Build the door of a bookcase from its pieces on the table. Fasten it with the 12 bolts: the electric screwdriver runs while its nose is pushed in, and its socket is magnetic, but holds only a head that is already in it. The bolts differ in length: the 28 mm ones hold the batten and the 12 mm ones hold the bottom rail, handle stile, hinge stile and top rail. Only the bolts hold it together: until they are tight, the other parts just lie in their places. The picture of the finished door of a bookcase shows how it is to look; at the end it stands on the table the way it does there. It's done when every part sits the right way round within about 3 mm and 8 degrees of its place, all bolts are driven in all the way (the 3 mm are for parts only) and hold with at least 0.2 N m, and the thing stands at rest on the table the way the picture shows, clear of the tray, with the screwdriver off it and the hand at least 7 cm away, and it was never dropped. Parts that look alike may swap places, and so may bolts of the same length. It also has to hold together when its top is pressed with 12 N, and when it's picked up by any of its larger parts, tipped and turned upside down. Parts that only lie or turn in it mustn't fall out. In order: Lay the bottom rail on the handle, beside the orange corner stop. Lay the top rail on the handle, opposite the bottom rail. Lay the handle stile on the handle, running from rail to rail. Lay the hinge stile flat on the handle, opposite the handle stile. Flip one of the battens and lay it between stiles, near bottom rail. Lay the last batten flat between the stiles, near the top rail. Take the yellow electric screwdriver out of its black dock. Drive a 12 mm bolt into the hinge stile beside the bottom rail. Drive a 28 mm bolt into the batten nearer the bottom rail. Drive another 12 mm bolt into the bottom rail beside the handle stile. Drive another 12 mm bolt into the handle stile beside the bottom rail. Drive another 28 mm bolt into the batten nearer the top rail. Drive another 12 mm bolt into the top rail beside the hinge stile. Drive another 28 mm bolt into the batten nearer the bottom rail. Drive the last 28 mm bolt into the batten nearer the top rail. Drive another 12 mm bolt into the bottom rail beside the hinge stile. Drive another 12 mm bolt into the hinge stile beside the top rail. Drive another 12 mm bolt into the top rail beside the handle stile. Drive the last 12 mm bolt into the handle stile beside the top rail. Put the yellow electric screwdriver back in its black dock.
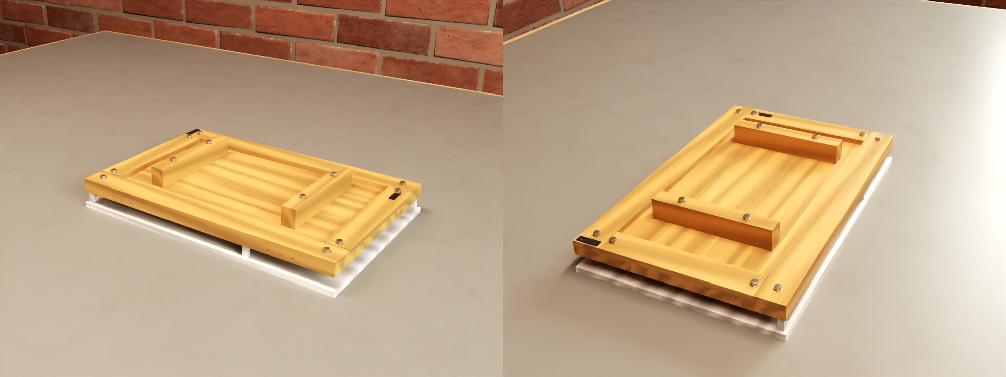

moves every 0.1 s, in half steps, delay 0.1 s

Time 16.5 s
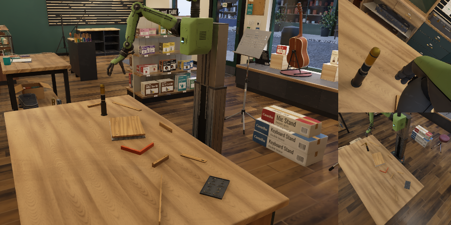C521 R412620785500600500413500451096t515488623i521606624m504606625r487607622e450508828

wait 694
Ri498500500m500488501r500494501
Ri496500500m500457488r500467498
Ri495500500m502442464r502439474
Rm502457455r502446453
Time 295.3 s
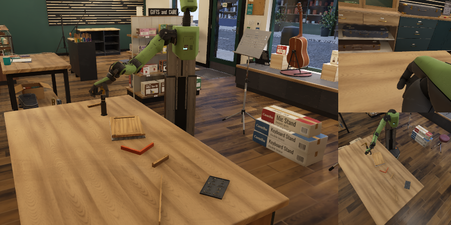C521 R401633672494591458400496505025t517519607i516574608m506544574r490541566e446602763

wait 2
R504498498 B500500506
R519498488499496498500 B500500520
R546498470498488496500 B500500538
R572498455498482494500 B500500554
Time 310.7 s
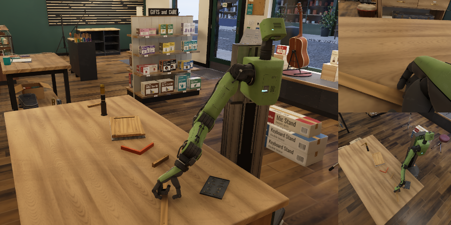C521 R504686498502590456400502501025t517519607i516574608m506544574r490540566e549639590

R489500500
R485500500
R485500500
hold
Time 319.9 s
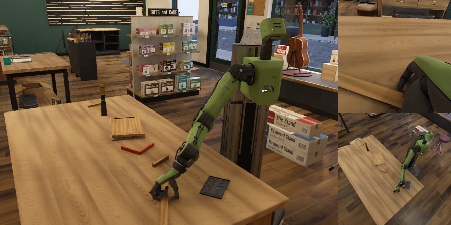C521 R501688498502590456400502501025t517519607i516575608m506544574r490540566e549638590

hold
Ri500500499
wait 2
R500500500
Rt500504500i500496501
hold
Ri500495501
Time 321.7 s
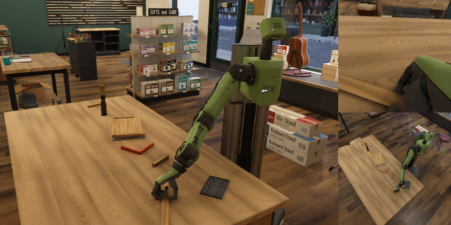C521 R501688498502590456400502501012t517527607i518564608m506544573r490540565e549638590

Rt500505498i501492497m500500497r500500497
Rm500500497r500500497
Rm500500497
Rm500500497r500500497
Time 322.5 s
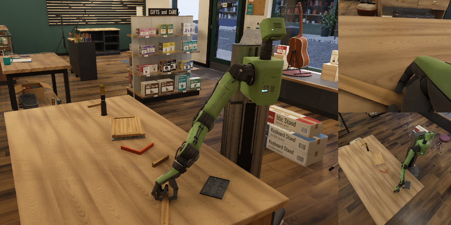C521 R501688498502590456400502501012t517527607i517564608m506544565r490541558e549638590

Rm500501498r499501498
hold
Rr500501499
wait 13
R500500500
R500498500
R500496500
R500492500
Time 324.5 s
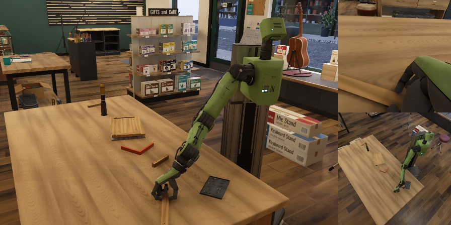C521 R501688498502590456400502501012t517527607i517564608m506545563r490543556e549638590

R500484500
R500476500501502502500t500505497
R500466500501502502500
R500460500502502504500
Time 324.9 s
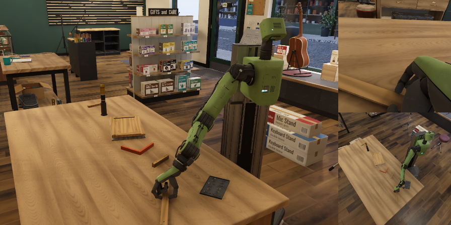C521 R501685498501590456400502502012t517527607i517564608m506545563r490543556e548638590

R502448499502502504500
R505440502502504504500
R525446520500508504500
R549460540499510503500
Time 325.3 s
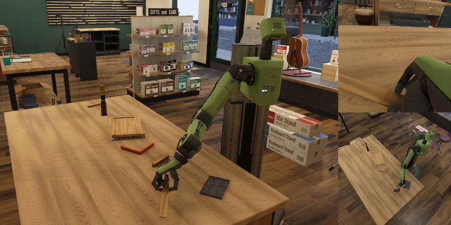C521 R501675498498590457400499503012t517527607i517564608m506545563r490543556e546636591

R561472553501512502500
R558474552501510502500
R550480542500508500500
R537488532500506500500
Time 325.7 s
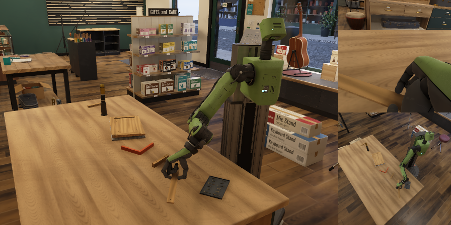C521 R512668508493590457401497511012t518527607i517564608m506545563r490543556e543640599

R523494519
hold
hold
hold
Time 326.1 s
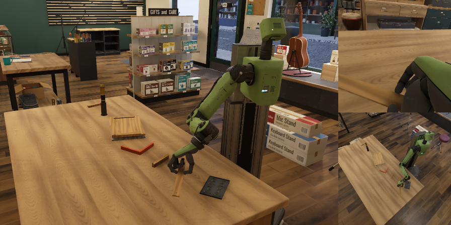C521 R517666512491590457401497514012t518527607i517564608m506545563r490543556e542642602

hold
R500500500 B500500502
R507500495499498498500 B500500511
R524498484498494496500 B500500527
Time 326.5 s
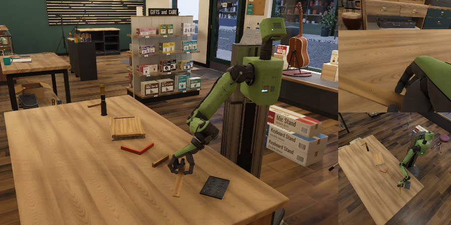C521 R517666512492590457401497513012t518527607i517564608m506545563r490543556e542642602

R546496470500486494500 B500500544
R562494462499482492500 B500500558
R565496464499482492500 B500500566
R554498474500484494500 B500500569
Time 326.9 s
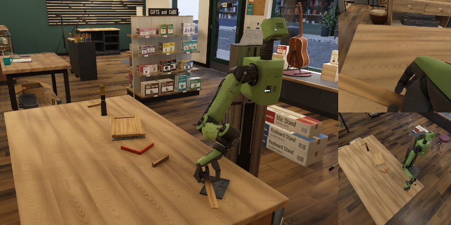C521 R549665492507590456401502490012t518527607i517564608m506545563r490543556e554643589

R533498486 B500500566
R507498497 B500500557
R481500508499506503500 B500500544
R453502513498512505500 B500500526
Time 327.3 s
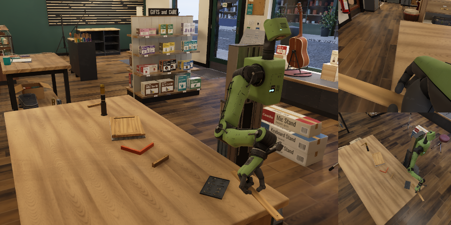C521 R587665478518589459406504467012t518527607i517564608m506545563r490543556e574645573

R431502517499518507500 B499500510
R425504518499520509500 B496500500
R440504516499516507500 B492500498
R463502511500510504500 B486500499
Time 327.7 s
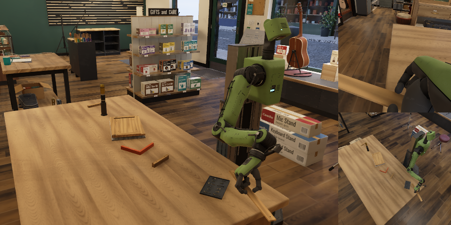C521 R578666480510590457403499476012t518527607i517564608m506545563r490543556e571643573

R483498507499504503500 B480500500
B475500500
B470500500
B466500500
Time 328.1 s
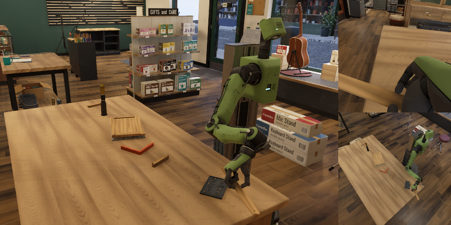C521 R570666489507590456402497479012t518527607i517564608m506545563r490543556e564642581

B461500500
B456500499
B451500499
B447500500
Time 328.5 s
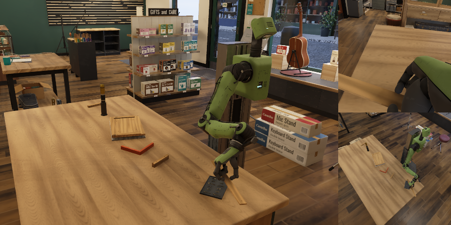C521 R562666504507590456402497479012t518527607i517564608m506545563r490543556e556642595

B444500500
B440500500
B437500500
B434500500
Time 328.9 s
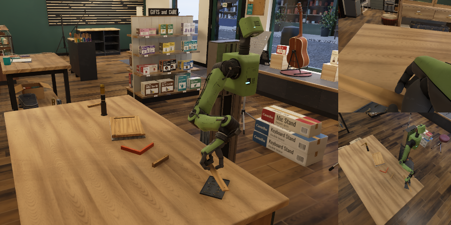C521 R550666525507590456402497479012t518527607i517564608m506545563r490543556e545642615

B431500499
R500500500 B428500499
B426500500
B425500500
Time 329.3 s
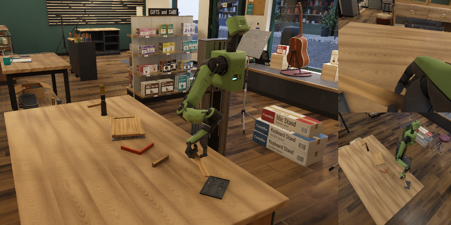C521 R536666550507590456402497479012t518527607i517564608m506545563r490543556e531642640

B424500500
B423500499
B422500499
Rt499505497 B421500500
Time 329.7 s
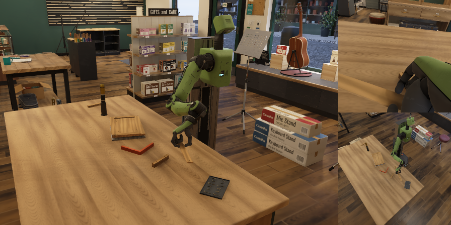C521 R520666578507590456402497479012t518527607i517564608m506545563r490543556e516642668

R501498502 B422500500
B423500500
B423500499
B425500500
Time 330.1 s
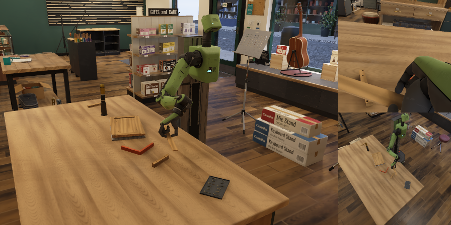C521 R504666607507590456402497479012t517527607i517564608m506545563r490543556e500642697

B426500499
B429500500
B431500500
B433500500
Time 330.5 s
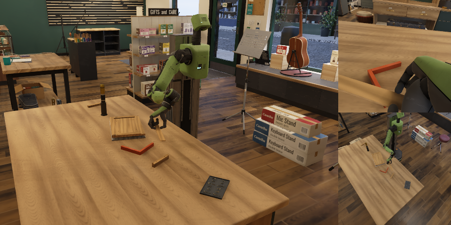C521 R489666633507590456402497480012t517527607i517564608m506545563r490543556e485642724

B436500499
B439500499
B443500500
B447500500
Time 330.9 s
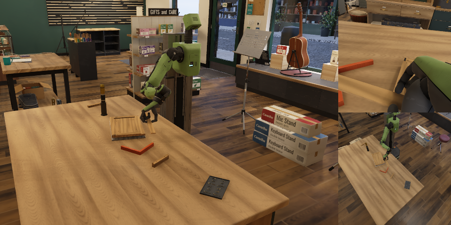C521 R476666657507590456402497480012t517527607i517564608m506545563r490543556e471642747

B451500500
B455500500
Rt500505497 B460500500
B464500500
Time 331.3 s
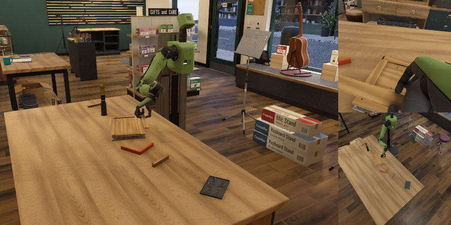C521 R466666674507590456402497480012t517527607i517564608m506545563r490543556e461642766

B469500500
B474500500
B480500500
B485500500
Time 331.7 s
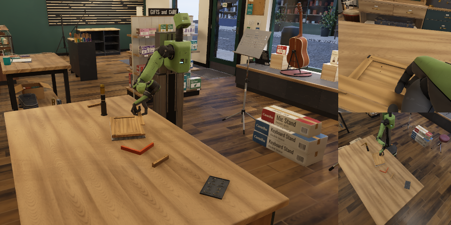C521 R460666685507590456402497480012t517527607i517564608m506545563r490543556e455642777

B490500500
hold
hold
hold
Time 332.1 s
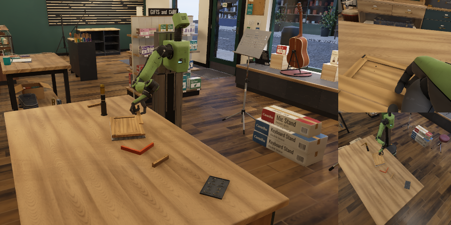C521 R459666688507590456402497480012t517527607i517564608m506545563r490543556e453642781

hold
hold
hold
hold
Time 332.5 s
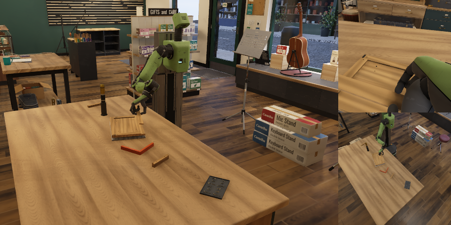C521 R459666688507590456402497480012t517527607i517564608m506545563r490543556e453642781

hold
hold
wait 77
R500502500
R503518497499500498500
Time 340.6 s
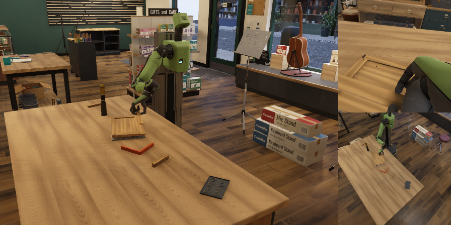C521 R459666688507590456402497480012t517527607i517564608m506545563r490543556e453642781

R507536495500498496500
R508548494500498494500
R508550494499498492500
R507544495
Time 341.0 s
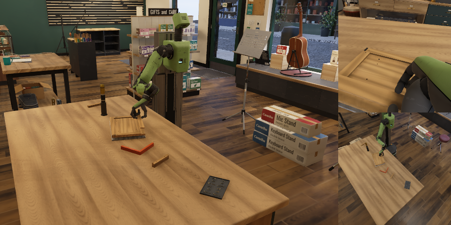C521 R460673687510589456402501479012t517527607i517564608m506545563r490543556e454644782

R504534498500500496500
R502520499
R502512499
R500504500
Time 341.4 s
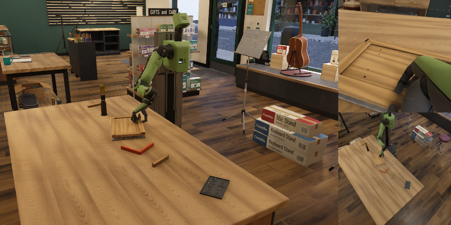C521 R461680686513589456402503478012t517527607i517564608m506545563r490543556e456646783

R500504500500500500500
hold
R500502500
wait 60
R498500501
R497500499498498501500
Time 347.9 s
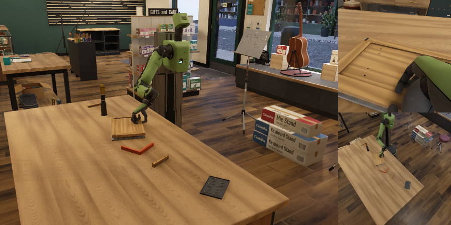C521 R461681686513589456402504478012t517527607i517564608m506545563r490543556e456646783

R497500499
R497500499501498502500
R497500499
R497500499
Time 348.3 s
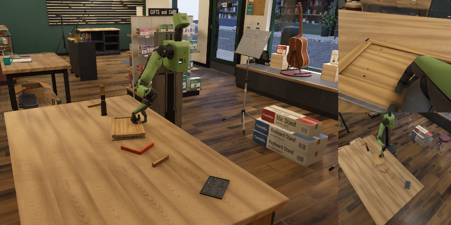C521 R460681686513589456403503477012t517527607i517564608m506545563r490543556e455646784

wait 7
Rt499506496
hold
Ri501492497
hold
hold
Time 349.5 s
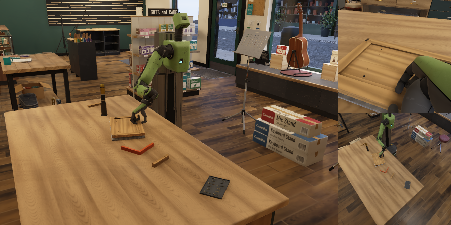C521 R460681686513589456403502477012t517527607i517564609m506545563r490543556e455646784

hold
hold
R500500500
R500500500500498500500
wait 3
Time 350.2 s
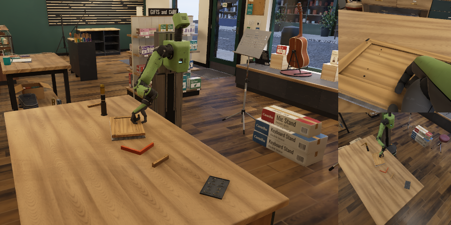C521 R460681686513589456403502477012t517527607i517564609m506545563r490543556e455646784

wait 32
Rt499505497
hold
hold
hold
hold
hold
hold
R500502500t499505498i501493497
Rt500502499i501497499
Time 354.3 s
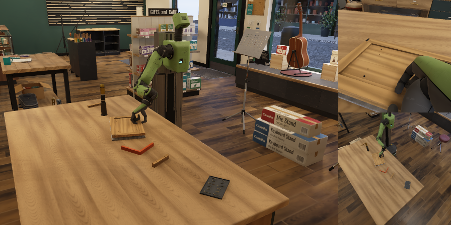C521 R460681686513589456403502477012t517527607i517564609m506545563r490543556e455646784

Rt500499500i500501500
Rt500498500i500502500
Rt499496500i499504500
Rt499495500i499505500
Rt499492500i499510499m500499504r500499504
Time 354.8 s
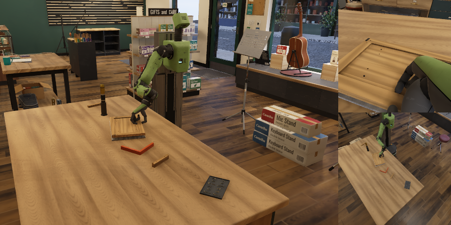C521 R460681686513589456403502477015t517525607i517566609m506545563r490543556e455646784

Rt500496499i499510499m500498507r500499505
Rm500498507r500499506
Ri500501500m500500506r500499505
Rm500501504r500499505
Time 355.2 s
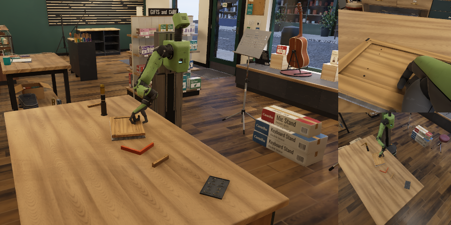C521 R460681686513589456403502476025t517519607i516576607m506543569r490542561e455646784

Ri500498500m500501503
hold
Ri500499500
hold
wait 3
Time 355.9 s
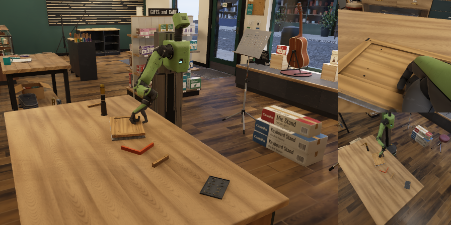C521 R460681686513589456403502476025t517519606i516574608m506544574r490541565e455646784

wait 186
R500492500
R500474500499502503500
R502460499
R503460501499502503500
R501472502
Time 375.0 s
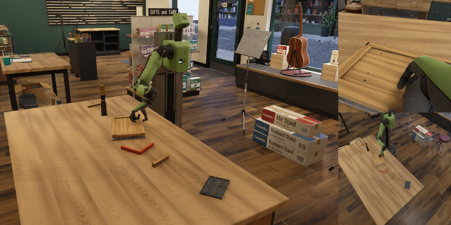C521 R460676686511589456403501477025t517519606i516574608m506544574r490541565e455645783

R500486500
hold
hold
hold
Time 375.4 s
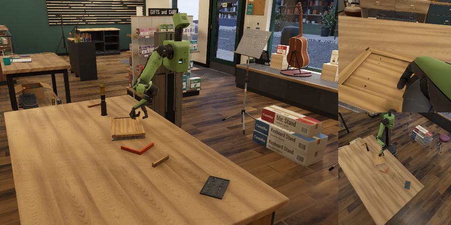C521 R460673686510589456402500478025t517519606i516574608m506544574r490541565e454644782

hold
Rt500499502i500501503m500500502
Rt501494509i500508511m499501514
Rt501485516i503520516m498512534
Rt500475514i503526512m499542546
Rt499476507i506517505m501555534
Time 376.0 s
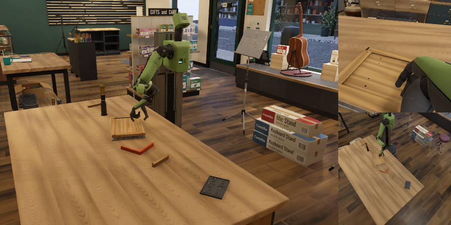C521 R460673686510589456402500478046t518509620i517591623m505549600r490541565e454644782

Rt500485501i505506501m502544514
Rt498494500i504504500m502525502
Rt498497499m500511500
hold
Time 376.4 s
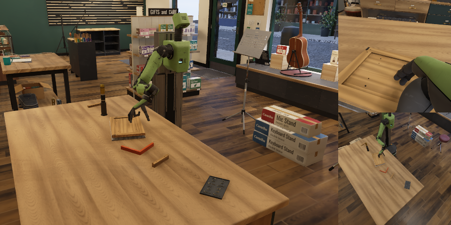C521 R460673686510589456402500478096t516489623i523605625m506603625r490541565e454644782

Rm500502500
hold
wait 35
R500496500
R500480500501500502500
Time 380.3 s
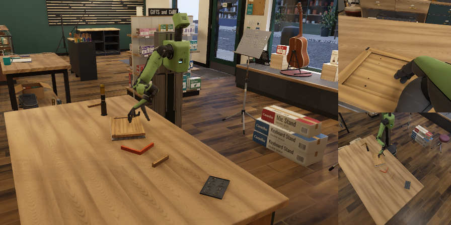C521 R460673686510589456402500478096t515487622i524606624m506606625r490541565e454644782

R500460500
R502442499500502504500
R502432499t500507502i500494501m500497500
R502438499499502503500t500516502i500485501m500488500
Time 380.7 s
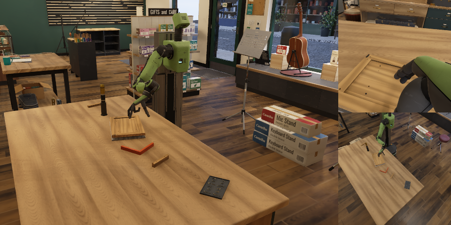C521 R460664686508589456402498479096t515487623i524606624m506606625r490541565e454642780

R500450500499502503500i500486501
R501472502i500488500m500488500
Ri500489500m500488500
R500500500i500490500m500488500
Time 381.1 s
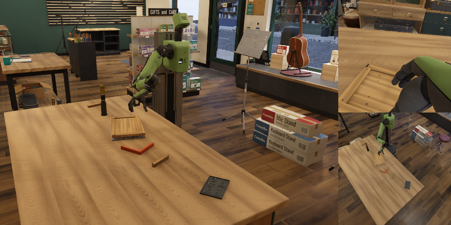C521 R460655686506589455402497480071t515504627i524588626m506592625r490541565e454639777

Rt500502498i500496500m500490500
Rt500508499i500497500m500495500
Rt500506500i500499500m500499500
Ri500496499m500497499 B502500500
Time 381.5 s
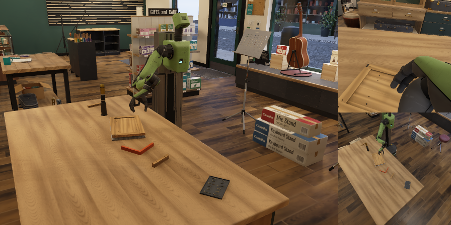C521 R460655686506589455402497480056t515509624i524580626m506581626r490541565e454639777

Rt500507500i500495499m500494499r500500498 B507500500
Rt501510500i500494500m500493499r500500497 B513500500
Rt501510499i500496500 B519500500
Rt500499500i500504501m500504501r500499502 B526500500
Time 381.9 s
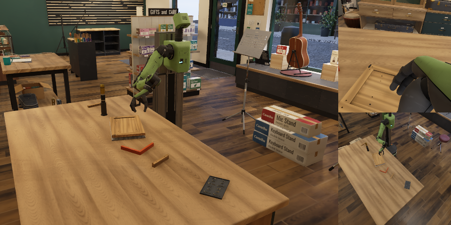C521 R462655683506589455402497480042t515517625i524575625m506575624r490541563e455639775

B532500500
Rr500500503 B538500500
B543500500
B548500499
